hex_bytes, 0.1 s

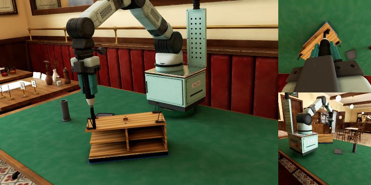R -204 280 974, 1 100 0, -88 1 47, 33. Camera 573, -2 30 95, 100 8 0

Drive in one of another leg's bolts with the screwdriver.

800800800800800800FEC
